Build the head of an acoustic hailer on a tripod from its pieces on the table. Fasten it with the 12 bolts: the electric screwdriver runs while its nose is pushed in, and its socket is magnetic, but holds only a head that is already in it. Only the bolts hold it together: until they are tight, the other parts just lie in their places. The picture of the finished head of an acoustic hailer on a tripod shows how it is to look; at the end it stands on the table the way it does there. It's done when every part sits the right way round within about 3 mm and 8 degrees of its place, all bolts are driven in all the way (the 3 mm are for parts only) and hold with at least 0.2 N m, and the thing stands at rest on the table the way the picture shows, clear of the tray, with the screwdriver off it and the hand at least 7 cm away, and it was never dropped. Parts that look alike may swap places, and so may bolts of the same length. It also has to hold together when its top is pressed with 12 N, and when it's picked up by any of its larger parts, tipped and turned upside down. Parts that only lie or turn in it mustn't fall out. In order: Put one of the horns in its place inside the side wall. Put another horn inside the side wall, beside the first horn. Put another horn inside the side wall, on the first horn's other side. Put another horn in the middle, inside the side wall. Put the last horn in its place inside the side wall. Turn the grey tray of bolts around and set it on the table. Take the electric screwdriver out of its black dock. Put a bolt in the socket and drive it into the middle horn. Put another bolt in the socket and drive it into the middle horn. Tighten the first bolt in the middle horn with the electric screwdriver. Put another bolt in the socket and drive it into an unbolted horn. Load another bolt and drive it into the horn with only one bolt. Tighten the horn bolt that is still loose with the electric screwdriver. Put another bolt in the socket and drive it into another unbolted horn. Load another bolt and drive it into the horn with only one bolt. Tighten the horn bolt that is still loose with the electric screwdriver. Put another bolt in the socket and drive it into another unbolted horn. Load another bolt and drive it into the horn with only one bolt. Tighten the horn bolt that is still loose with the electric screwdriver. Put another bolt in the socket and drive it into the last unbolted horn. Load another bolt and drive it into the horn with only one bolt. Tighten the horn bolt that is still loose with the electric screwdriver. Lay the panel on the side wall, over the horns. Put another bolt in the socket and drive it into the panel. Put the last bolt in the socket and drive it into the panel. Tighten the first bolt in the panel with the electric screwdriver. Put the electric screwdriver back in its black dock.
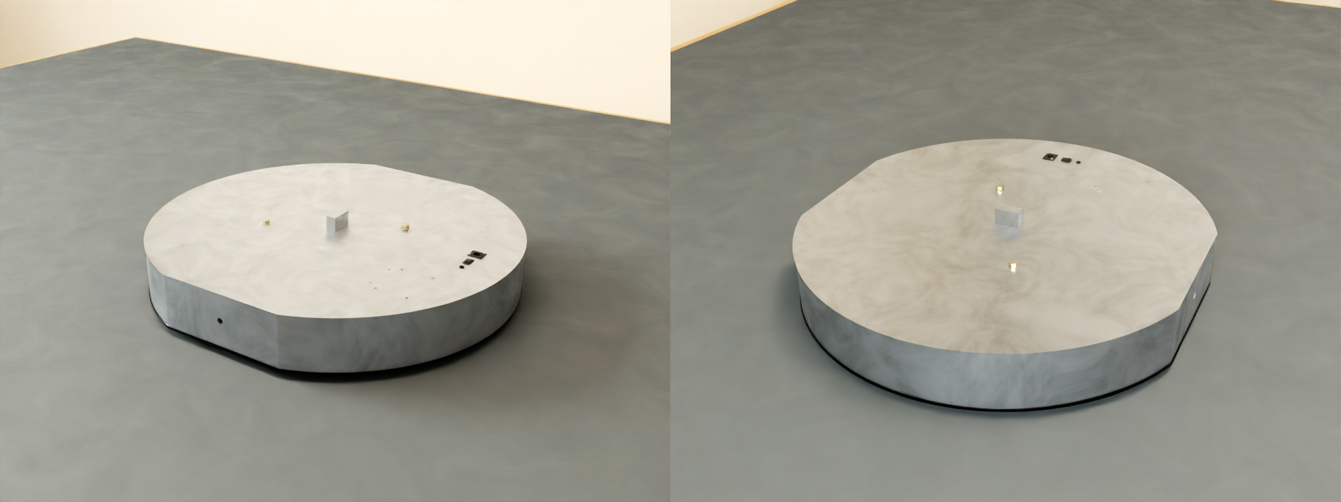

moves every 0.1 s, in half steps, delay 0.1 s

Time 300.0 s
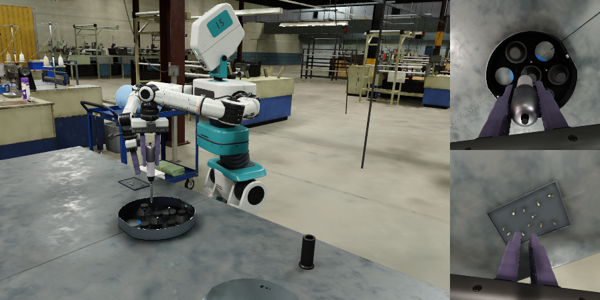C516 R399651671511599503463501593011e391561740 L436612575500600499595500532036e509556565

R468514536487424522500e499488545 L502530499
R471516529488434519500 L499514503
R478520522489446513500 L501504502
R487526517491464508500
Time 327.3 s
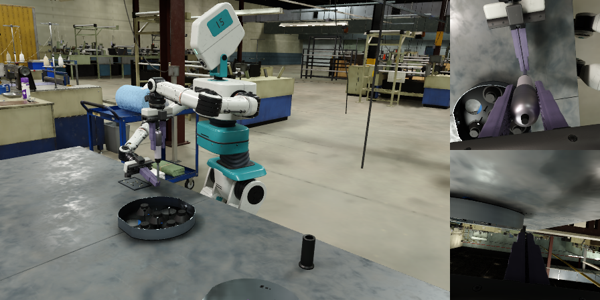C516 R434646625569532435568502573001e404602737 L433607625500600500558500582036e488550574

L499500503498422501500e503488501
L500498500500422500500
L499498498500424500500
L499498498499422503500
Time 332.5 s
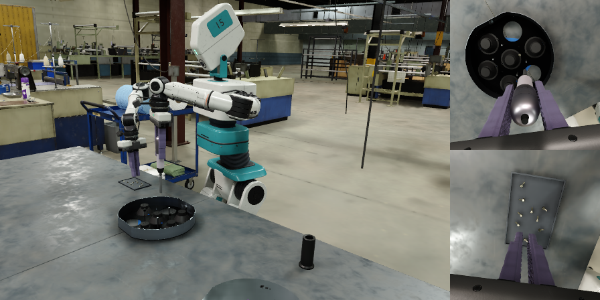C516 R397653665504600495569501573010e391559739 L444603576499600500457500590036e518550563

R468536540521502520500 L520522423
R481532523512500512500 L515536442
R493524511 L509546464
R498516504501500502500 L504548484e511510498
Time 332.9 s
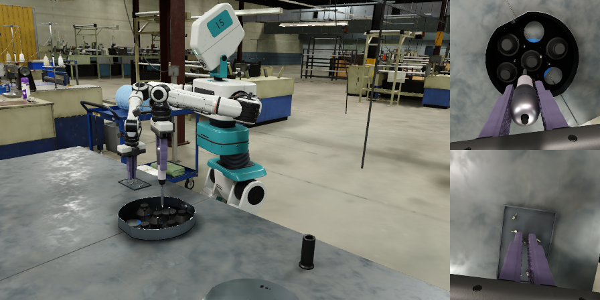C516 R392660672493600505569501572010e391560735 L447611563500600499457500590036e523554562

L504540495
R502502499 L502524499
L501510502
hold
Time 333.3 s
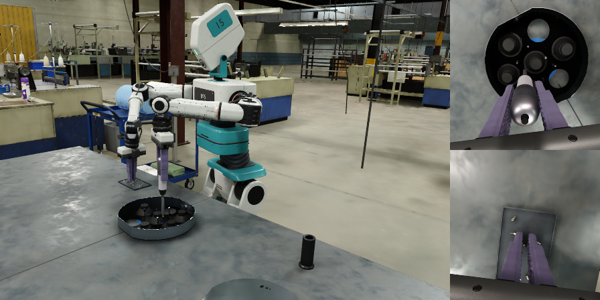C516 R393661671493600505569501572010e391561735 L447617562500600499457501590036e524555562

L500498500
L500498500
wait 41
R501502502 L500502500
R501504502 L497514499
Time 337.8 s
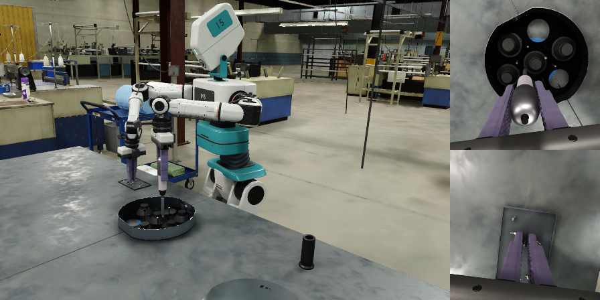C516 R393661672493600505569501572010e391561735 L447618562499600499457501590036e524556562

R501508502 L495522499
R500510500 L497522499
R500512500 L500518500
R500510500 L501512502
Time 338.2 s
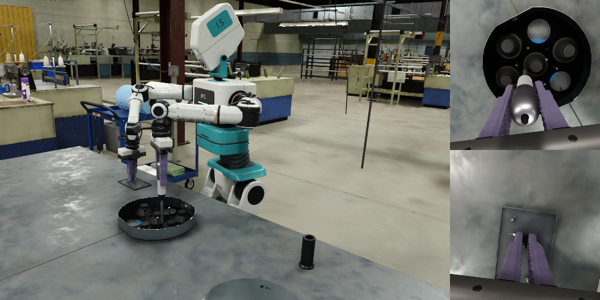C516 R393663672493600505569501572010e391562735 L447623562499600499457501591036e523557562

R501506502 L500506500
L498502501
L498502501
hold
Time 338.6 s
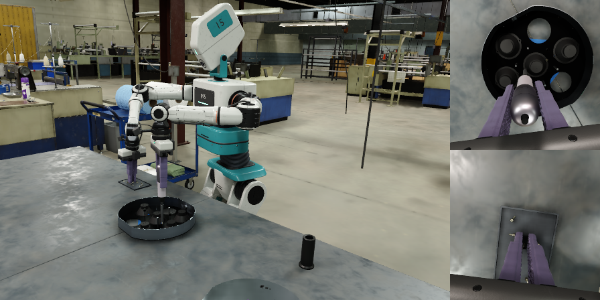C516 R393664672493600505569501572010e391562735 L446624562500600499457501591036e523558562

L500500500
L500500500
hold
hold
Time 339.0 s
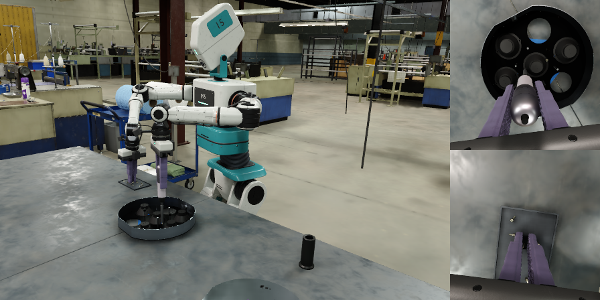C516 R393664672493600505569501572010e391562735 L446624562499600499457501591036e523558562

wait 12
L501498502
hold
L501500502
L501502502
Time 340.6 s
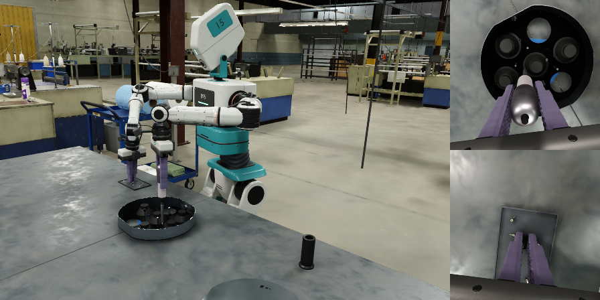C516 R393664672493600505569501572010e391562735 L447625562499600499457501591036e523558562

hold
L500500500
hold
L500500500
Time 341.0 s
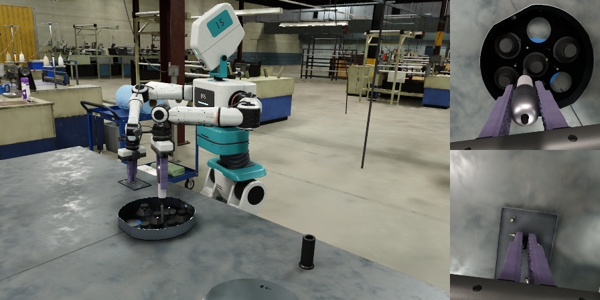C516 R393664672493600505569501572010e391562735 L447625562499600499457501591036e523558562

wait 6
L496500498
L494500494
L494500494
hold
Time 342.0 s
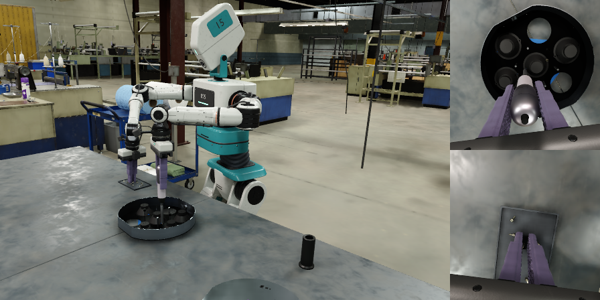C516 R393664672493600505569501572010e391562735 L446625562500600500458500591036e522558562

L500500500
L502500503
hold
hold
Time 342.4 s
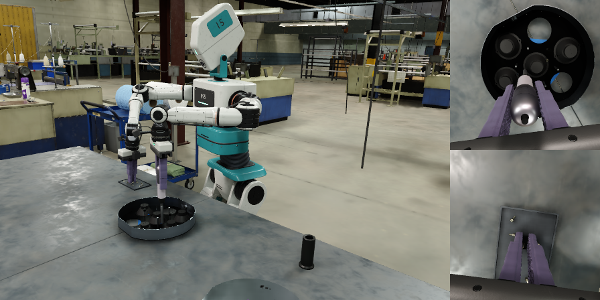C516 R393664672493600505569501572010e391562735 L446625562500600499457501591036e523558562

hold
L500500500
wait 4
L500502500
L498506501
L498508501
L498510501
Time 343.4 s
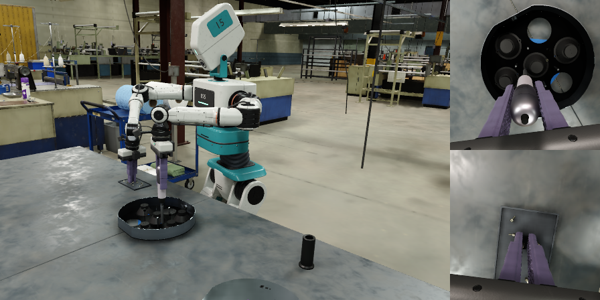C516 R393664672493600505569501572010e391562735 L446625562500600499457501590036e523558562

L501510502
hold
hold
hold
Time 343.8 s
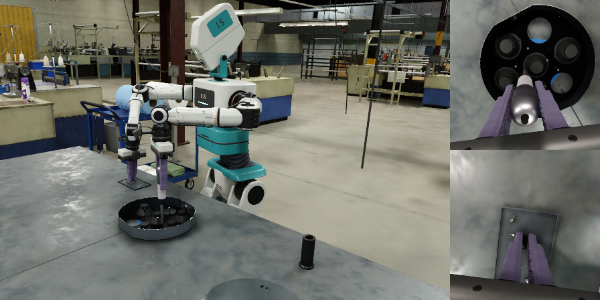C516 R393664672493600505569501572010e391562735 L446626562500600499457501590036e523558562

hold
hold
hold
hold
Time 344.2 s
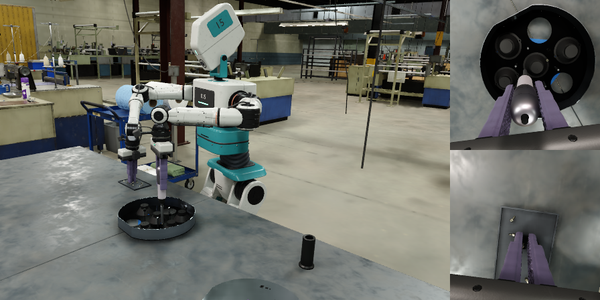C516 R393664672493600505569501572010e391562735 L446626562500600499457501590036e523558562

L500504500
L500500500
L500500500
hold
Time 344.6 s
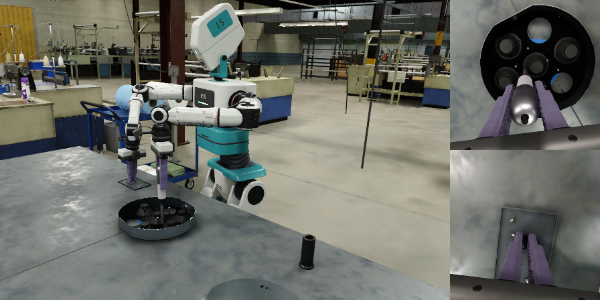C516 R393664672493600505569501572010e391562735 L446625562500600499457501590036e523558562

hold
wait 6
L499504498
L497506499
L498508501
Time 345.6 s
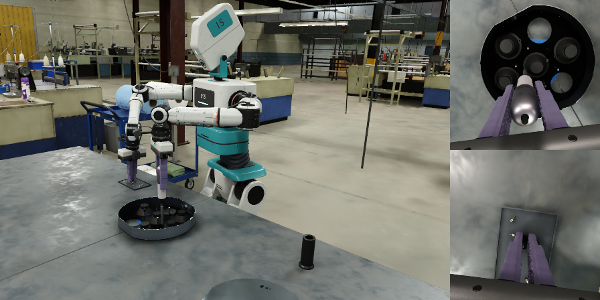C516 R393664672493600505569501572010e391562735 L446625562500600499457501591036e523558562

L498508501
L500510500
hold
L500510500
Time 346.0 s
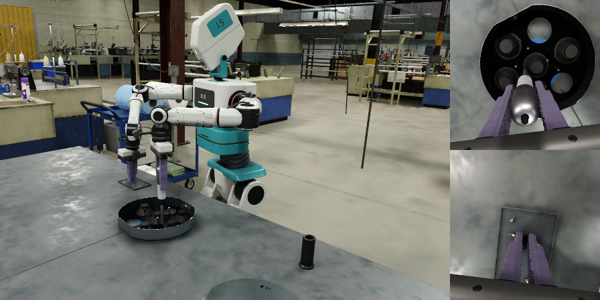C516 R393664672493600505569501572010e391562735 L446626562500600499457501590036e523559562

hold
hold
hold
L500508500
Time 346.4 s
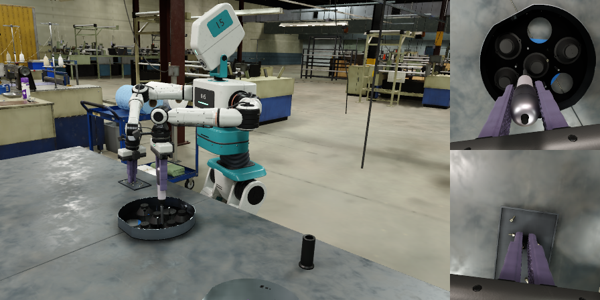C516 R393664672493600505569501572010e391562735 L446626562500600499457501590036e523559562

hold
hold
L500508500
hold
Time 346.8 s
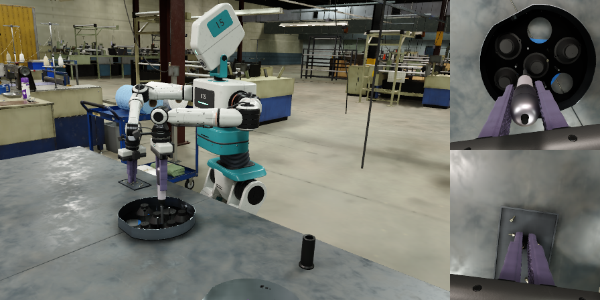C516 R393664672493600505569501572010e391562735 L446626562500600499457501590036e523559562

R500504500502500499497
hold
hold
R500504500500500500497
